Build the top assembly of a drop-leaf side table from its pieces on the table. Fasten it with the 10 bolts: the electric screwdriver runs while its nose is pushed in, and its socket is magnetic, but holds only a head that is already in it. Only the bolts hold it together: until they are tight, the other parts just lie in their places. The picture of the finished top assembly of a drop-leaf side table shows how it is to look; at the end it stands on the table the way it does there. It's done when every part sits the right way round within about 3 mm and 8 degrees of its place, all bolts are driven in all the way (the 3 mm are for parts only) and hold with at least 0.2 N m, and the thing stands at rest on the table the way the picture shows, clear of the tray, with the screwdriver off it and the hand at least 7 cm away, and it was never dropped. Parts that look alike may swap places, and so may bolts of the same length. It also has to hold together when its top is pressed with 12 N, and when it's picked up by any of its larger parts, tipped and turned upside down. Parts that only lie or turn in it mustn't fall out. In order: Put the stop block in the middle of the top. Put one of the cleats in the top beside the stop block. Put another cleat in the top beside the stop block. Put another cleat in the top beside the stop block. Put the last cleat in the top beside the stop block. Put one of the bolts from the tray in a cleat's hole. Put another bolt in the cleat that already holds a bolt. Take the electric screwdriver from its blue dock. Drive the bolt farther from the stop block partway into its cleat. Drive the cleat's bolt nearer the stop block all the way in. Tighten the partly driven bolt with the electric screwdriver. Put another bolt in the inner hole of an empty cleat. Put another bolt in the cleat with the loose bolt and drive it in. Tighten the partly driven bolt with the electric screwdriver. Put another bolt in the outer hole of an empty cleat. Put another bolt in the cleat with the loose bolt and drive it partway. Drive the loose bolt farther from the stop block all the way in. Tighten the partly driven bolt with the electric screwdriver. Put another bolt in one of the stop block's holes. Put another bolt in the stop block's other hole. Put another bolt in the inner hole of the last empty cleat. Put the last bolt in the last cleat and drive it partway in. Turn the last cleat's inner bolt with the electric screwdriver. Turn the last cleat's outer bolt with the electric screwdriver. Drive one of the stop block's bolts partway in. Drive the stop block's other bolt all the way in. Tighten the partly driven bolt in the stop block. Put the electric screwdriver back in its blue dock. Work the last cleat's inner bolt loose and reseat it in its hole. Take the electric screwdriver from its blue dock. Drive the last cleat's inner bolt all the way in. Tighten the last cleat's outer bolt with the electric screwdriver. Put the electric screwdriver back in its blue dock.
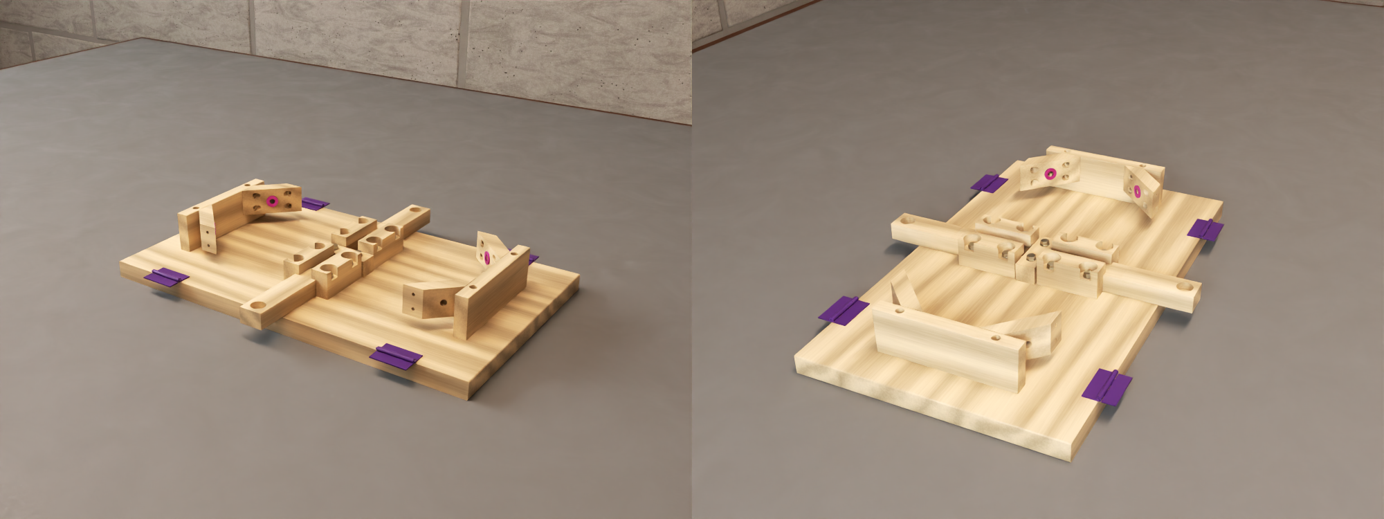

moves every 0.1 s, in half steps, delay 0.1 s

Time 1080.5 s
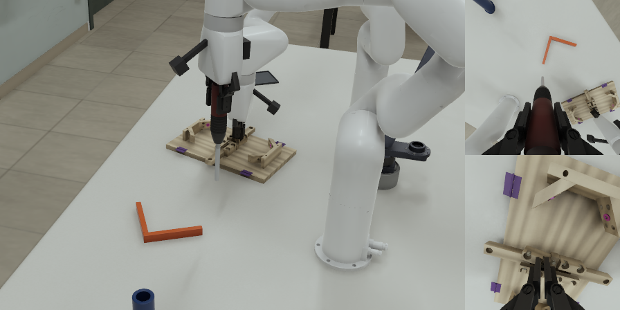C531 R513711634501600502475502403005e585588676 L498643541497600499450499586034e603591517

hold
hold
hold
hold
hold
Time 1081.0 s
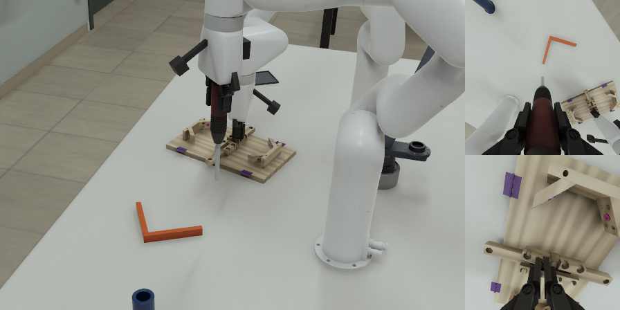C531 R513711634501600502475502403005e585588676 L498643541497600499450499586034e603591517

hold
hold
hold
hold
hold
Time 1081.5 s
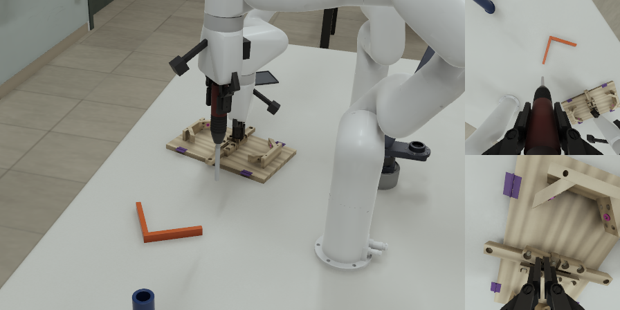C531 R513711634501600502475502403005e585588676 L498643541497600499450499586034e603591517

hold
hold
hold
hold
hold
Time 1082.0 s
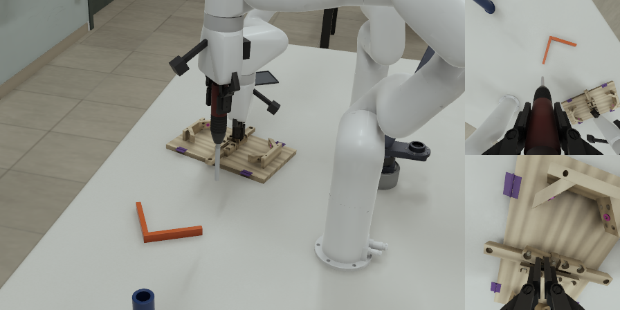C531 R513711634501600502475502403005e585588676 L498643541497600499450499586034e603591517

hold
hold
hold
hold
hold
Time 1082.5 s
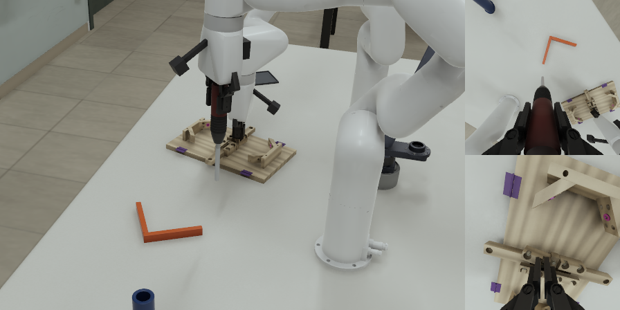C531 R513711634501600502475502403005e585588676 L498643541497600499450499586034e603591517

hold
hold
hold
hold
hold
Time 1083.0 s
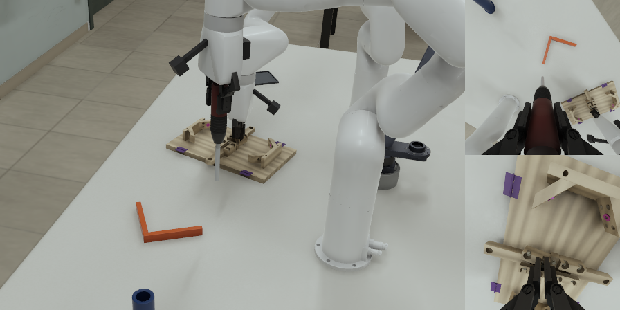C531 R513711634501600502475502403005e585588676 L498643541497600499450499586034e603591517

hold
hold
hold
hold
hold
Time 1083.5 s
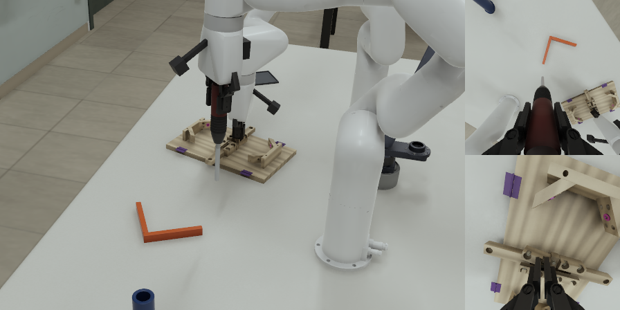C531 R513711634501600502475502403005e585588676 L498643541497600499450499586034e603591517

hold
hold
hold
hold
hold
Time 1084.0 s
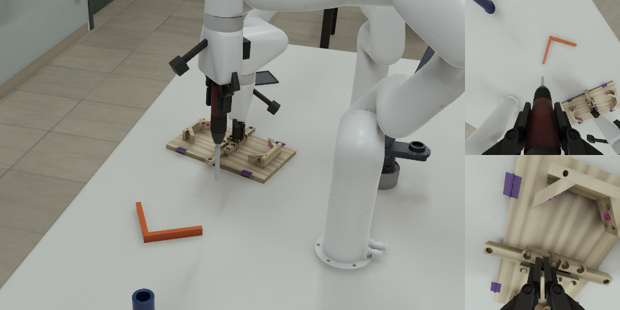C531 R513711634501600502475502403005e585588676 L498643541497600499450499586034e603591517

hold
hold
hold
hold
hold
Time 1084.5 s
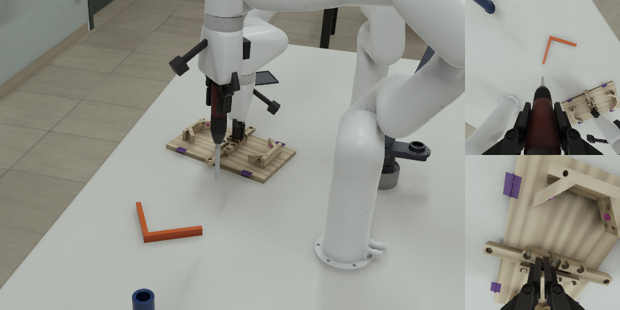C531 R513711634501600502475502403005e585588676 L498643541497600499450499586034e603591517

hold
hold
hold
hold
hold
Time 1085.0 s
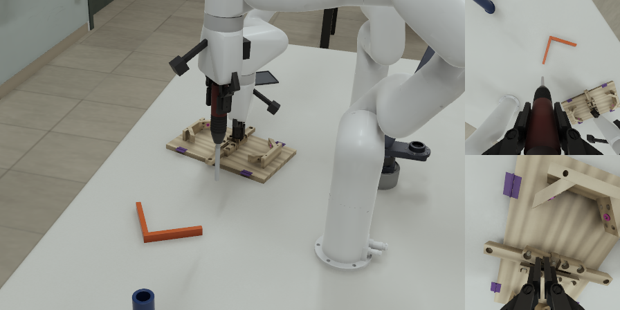C531 R513711634501600502475502403005e585588676 L498643541497600499450499586034e603591517

hold
hold
hold
hold
hold
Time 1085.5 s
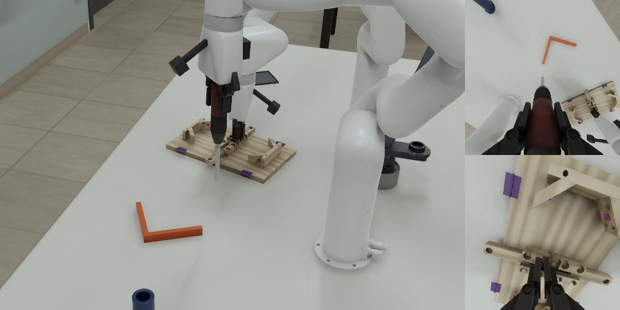C531 R513711634501600502475502403005e585588676 L498643541497600499450499586034e603591517

hold
R500500500500506500500
R500498500500512500500
R500498500500522500500
R500498500498532501500
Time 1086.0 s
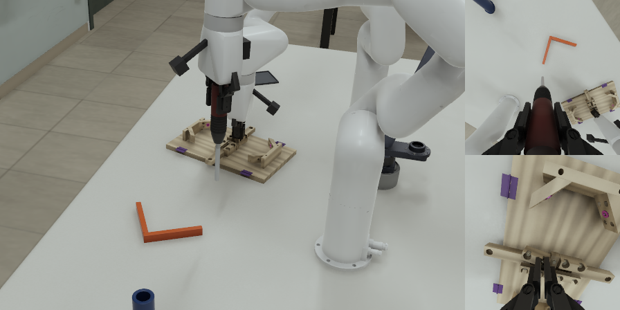C531 R513711634501600502464502407005e585588676 L498643541497600499450499586034e603591517

R502498499498536501500
R502498499498538501500
R500500500500496500500
hold
hold
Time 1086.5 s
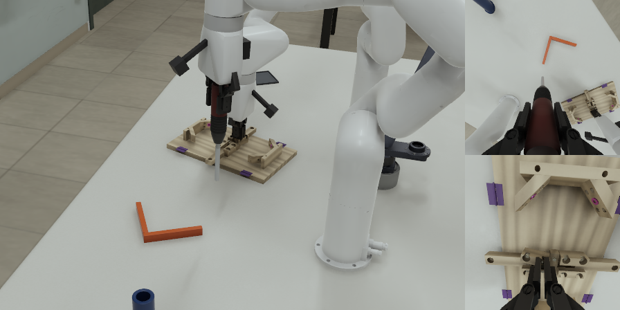C531 R513711634501600501456501410005e585588676 L498643541497600499450499586034e603591517

hold
hold
hold
hold
hold
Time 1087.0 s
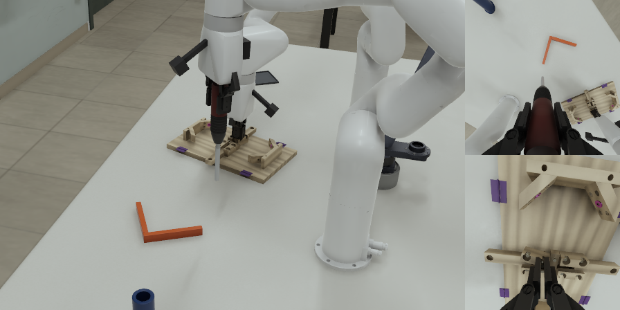C531 R513711634500600501456501410005e585588676 L498643541497600499450499586034e603591517

hold
hold
hold
hold
hold
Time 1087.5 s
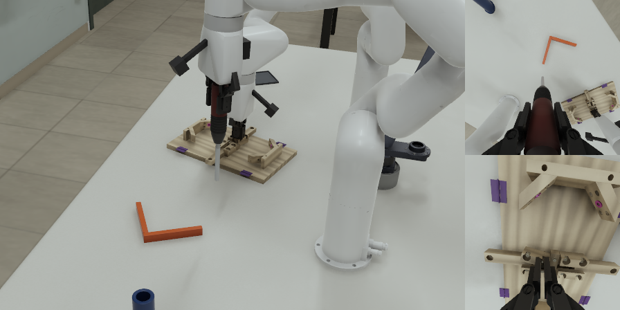C531 R513711634501600501456501410005e585588676 L498643541497600499450499586034e603591517

hold
hold
hold
hold
hold
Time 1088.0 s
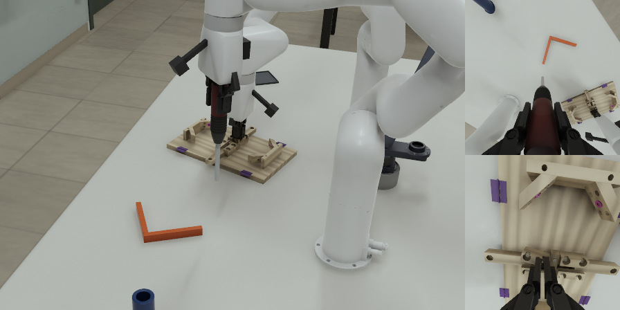C531 R513711634501600501456501410005e585588676 L498643541497600499450499586034e603591517

hold
hold
hold
hold
hold
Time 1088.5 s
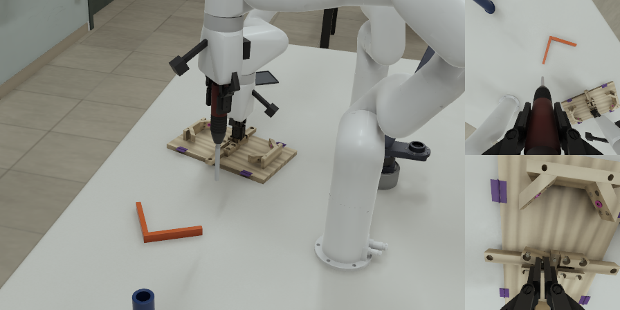C531 R513711634501600501456501410005e585588676 L498643541497600499450499586034e603591517

hold
hold
hold
hold
hold
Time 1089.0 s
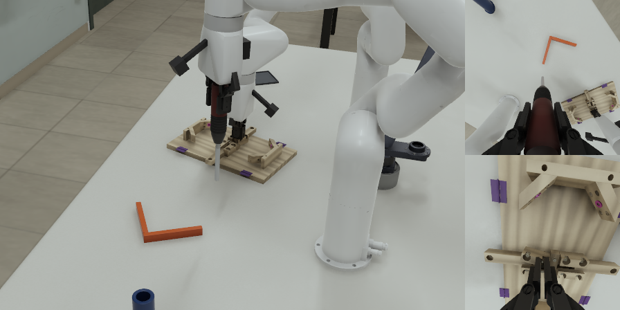C531 R513711634501600501456501410005e585588676 L498643541497600499450499586034e603591517

hold
hold
hold
hold
hold
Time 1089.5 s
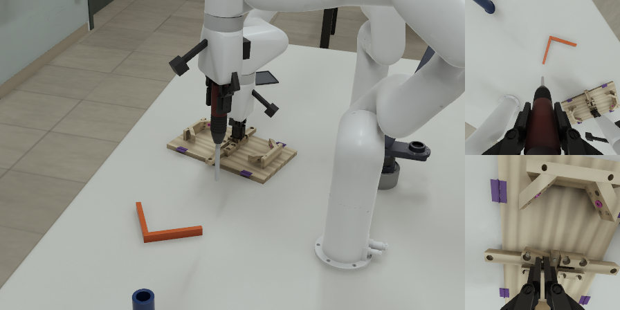C531 R513711634501600501456501410005e585588676 L498643541497600499450499586034e603591517

hold
hold
hold
hold
hold
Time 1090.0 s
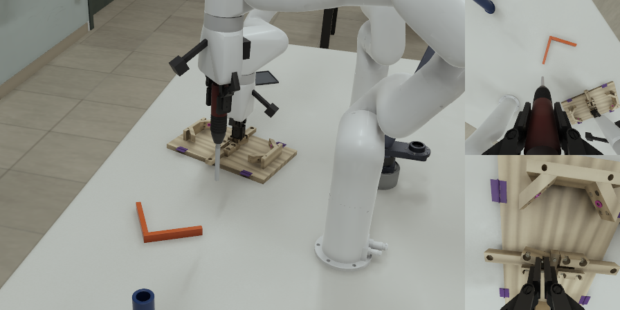C531 R513711634501600501456501410005e585588676 L498643541497600499450499586034e603591517

hold
hold
hold
hold
hold
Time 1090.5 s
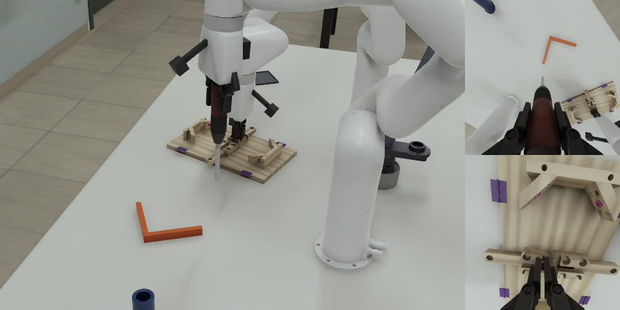C531 R513711634501600501456501410005e585588676 L498643541497600499450499586034e603591517

hold
hold
hold
hold
hold
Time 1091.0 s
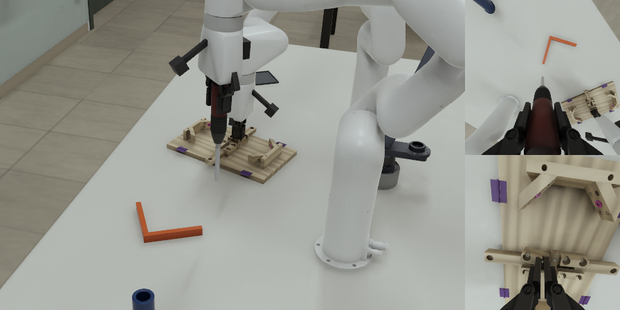C531 R513711634501600501456501410005e585588676 L498643541497600499450499586034e603591517

hold
hold
hold
hold
hold
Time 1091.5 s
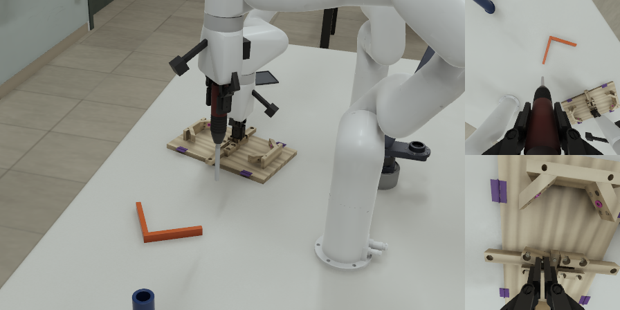C531 R513711634501600501456501410005e585588676 L498643541497600499450499586034e603591517

hold
hold
hold
hold
hold
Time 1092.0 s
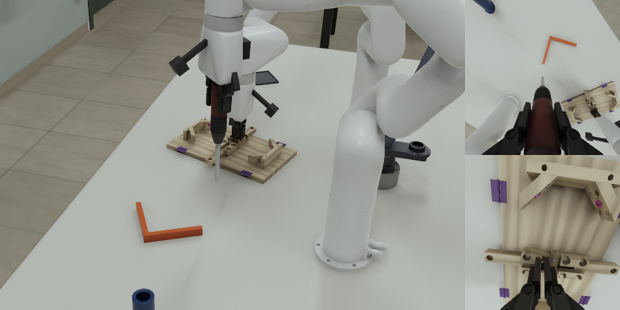C531 R513711634500600501456501410005e585588676 L498643541497600499450499586034e603591517

hold
hold
hold
hold
hold
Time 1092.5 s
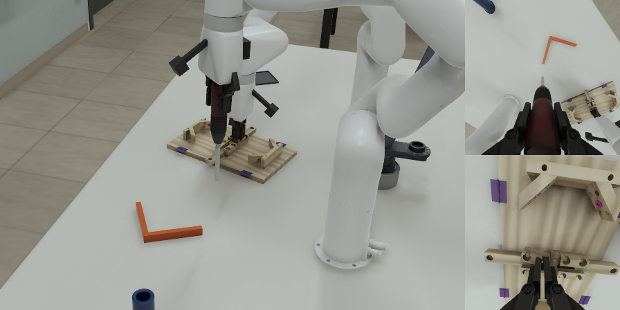C531 R513711634501600501456501410005e585588676 L498643541497600499450499586034e603591517

hold
hold
hold
hold
hold
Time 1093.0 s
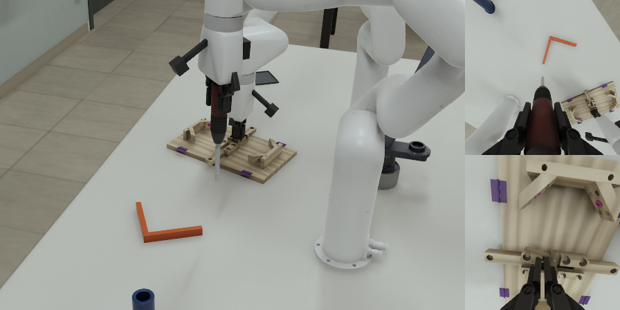C531 R513711634500600501456501410005e585588676 L498643541497600499450499586034e603591517

hold
hold
L500496500
L500492500
L497490497
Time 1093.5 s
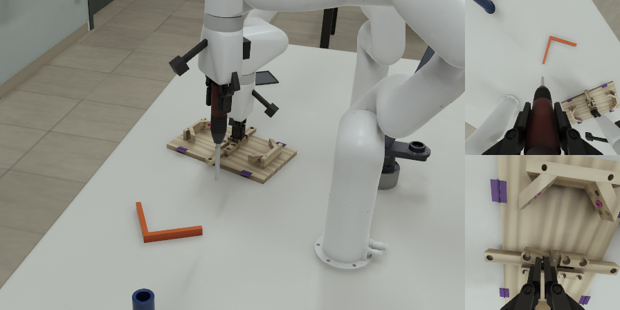C531 R513711634501600501456501410005e585588676 L498643541497600499450499586034e603591517

L497488490
L492486473
L485482452
L475478428
L468472412
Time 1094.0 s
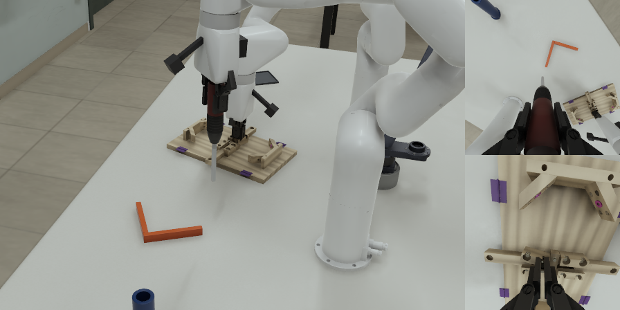C531 R513711634500600501456501410005e585588676 L495639532497600499450499586034e601591518

L463472401
L463476401
L461482397
L460484393
L460490391
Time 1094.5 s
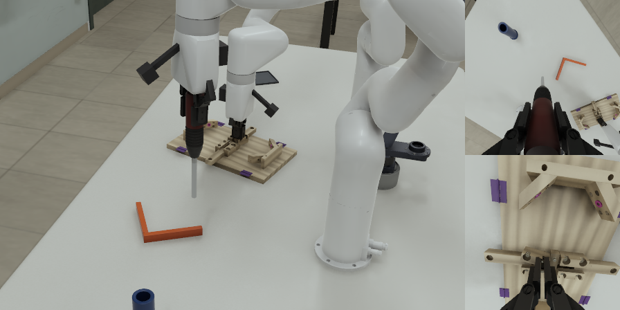C531 R513711634500600501456501410005e585588676 L485634505497600499450499586034e591586518

L460494393
L461500391
L465504394
L462510392
L465514396500500500500
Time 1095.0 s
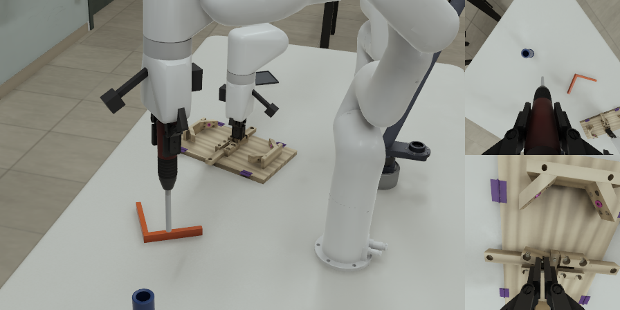C531 R513711634500600501456501410005e585588676 L475635478497600499450499586034e575583518

L469518401
L472516419
L476516436
L484520461
L491528480
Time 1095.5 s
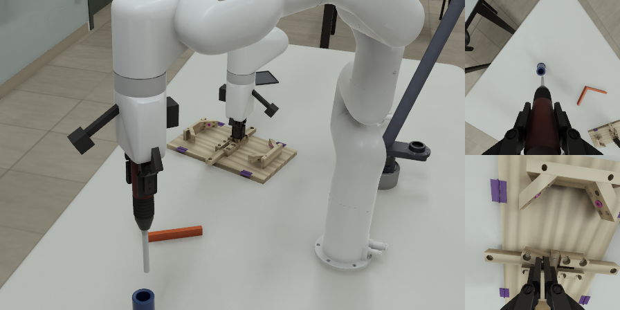C531 R513711634500600501456501410005e585588676 L467640458497600499450499586034e559584517

L500534492
L501530497
L501516502
L499506503
hold
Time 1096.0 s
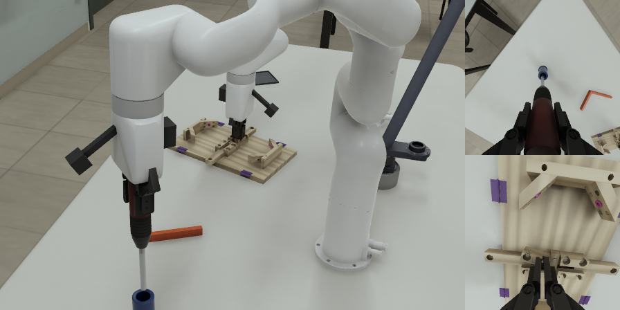C531 R513711634500600501456501410005e585588676 L468646457497600499450499586034e559584517

hold
hold
hold
hold
hold
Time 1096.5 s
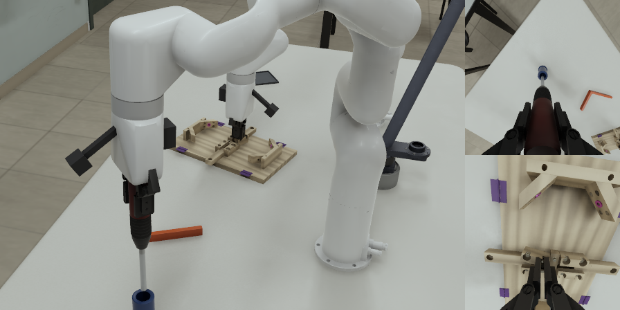C531 R513711634500600501456501410005e585588676 L468646457497600499450499586034e559584517

hold
hold
hold
hold
hold
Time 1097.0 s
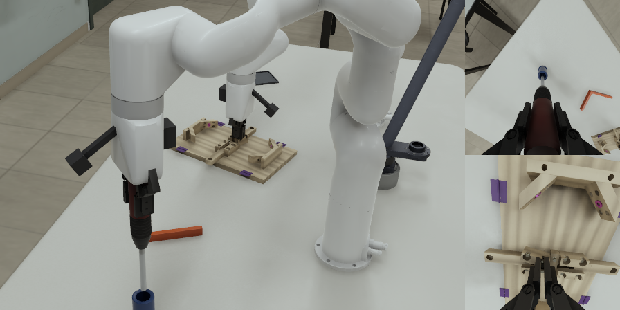C531 R513711634500600501456501410005e585588676 L468646457497600499450499586034e559584517

hold
hold
L500502500
L500508500
L500524500
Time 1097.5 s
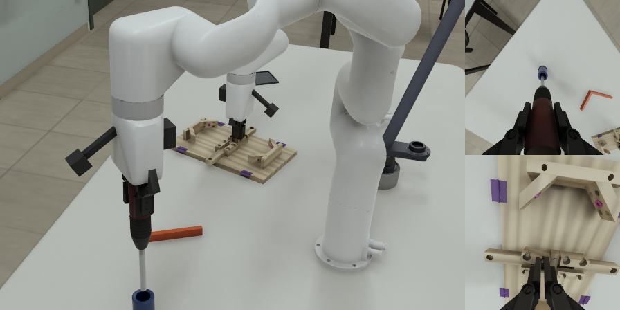C531 R513711634500600501456501410005e585588676 L467648457497600499450499586034e559584517

L500540500
L500556500
L497560499
L497560499
L502562499
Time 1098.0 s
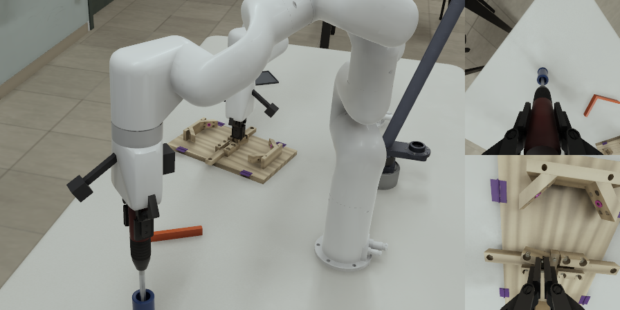C531 R513711634500600501456501410005e585588676 L467661457498600499450499587034e557584517

L502556499
L502550499
L500538500
L502528499
L500518500
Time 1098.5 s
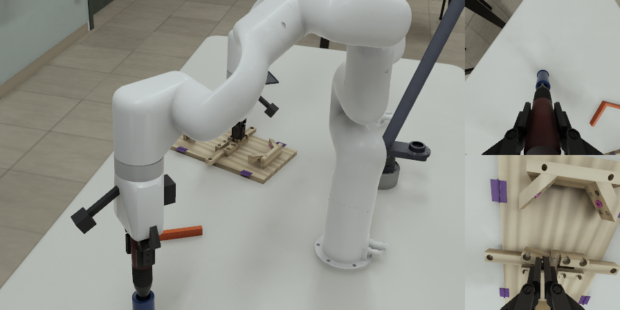C531 R513711634500600501456501410005e585588676 L467673457497600499450499586034e554585517

L501516502
L499510503
L501506502
hold
hold
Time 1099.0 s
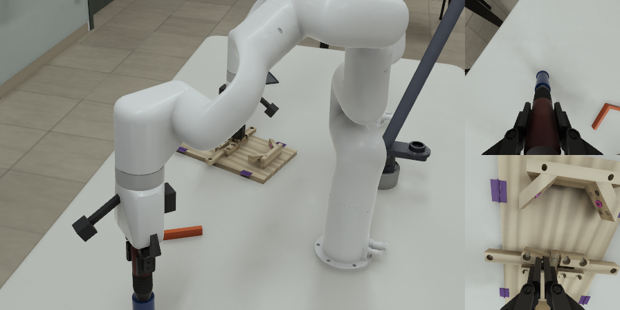C531 R513711634500600501456501410005e585588676 L467676457497600499450499586034e554585517

hold
hold
hold
L500500500499500498516
hold
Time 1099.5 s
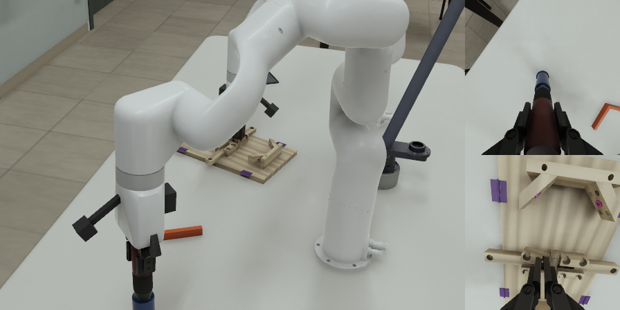C531 R513711634500600501456501410005e585588676 L467676457498600499450500586035e554585517

hold
hold
hold
hold
hold
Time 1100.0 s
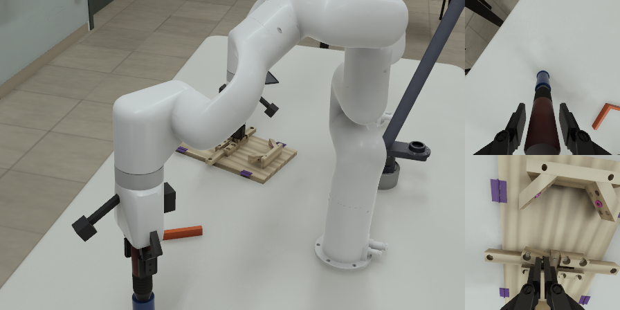C531 R513711634500600501456501410005e585588676 L467676457498600499450500586050e554585517

L500498500
L500490500
L498474501
L499458503
L499446503
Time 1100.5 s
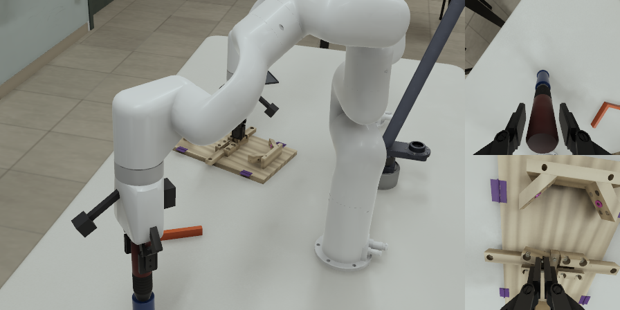C531 R513711634500600501456501410005e585588676 L467670457498600499450500586050e555585517

L500442500
L499442498
L502452499
L500468500
L497480499
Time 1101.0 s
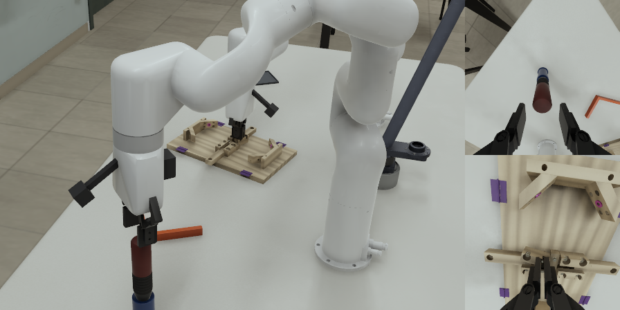C531 R513711634500600501456501410005e585588676 L467658457498600499450500586050e558584517

hold
hold
hold
hold
hold
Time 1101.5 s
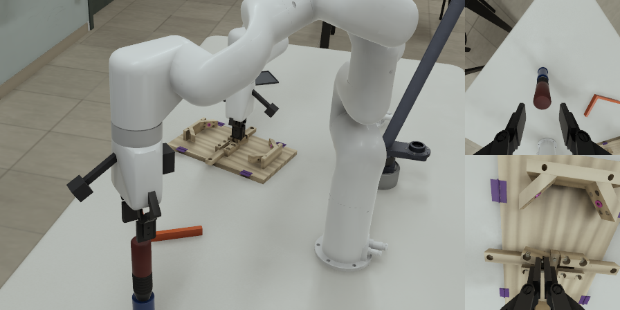C531 R513711634500600501456501410005e585588676 L467658457498600499450500586050e558584517

hold
hold
hold
hold
hold
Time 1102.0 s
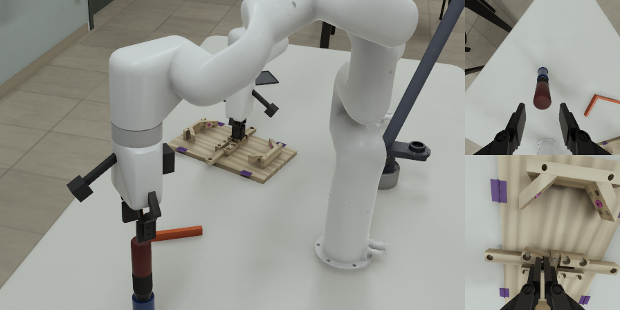C531 R513711634500600501456501410005e585588676 L467658457498600499450500586050e558584517

hold
hold
hold
hold
hold
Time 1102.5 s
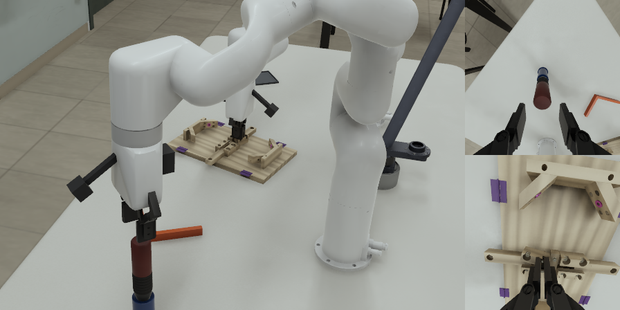C531 R513711634500600501456501410005e585588676 L467658457498600499450500586050e558584517

hold
hold
hold
hold
hold
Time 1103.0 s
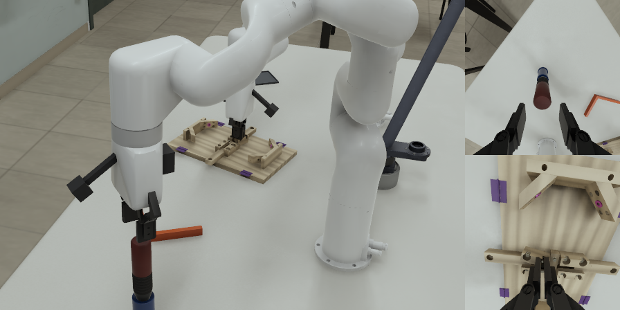C531 R513711634500600501456501410005e585588676 L467658457498600499450500586050e558584517

hold
hold
hold
hold
hold
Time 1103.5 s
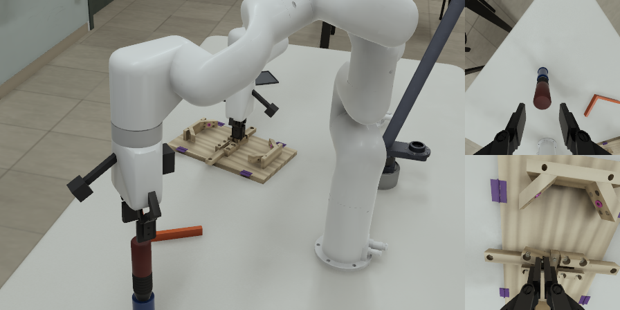C531 R513711634500600501456501410005e585588676 L467658457498600499450500586050e558584517

hold
hold
hold
hold
hold
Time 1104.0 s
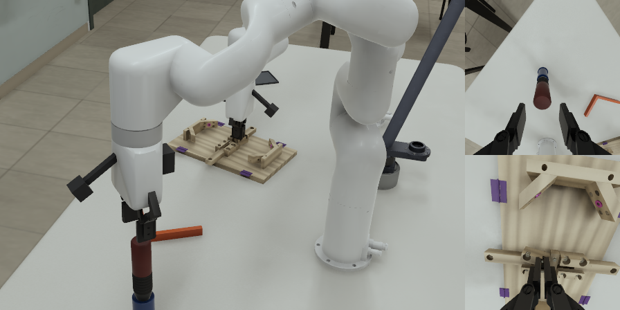C531 R513711634500600501456501410005e585588676 L467658457498600499450500586050e558584517

hold
hold
hold
hold
hold
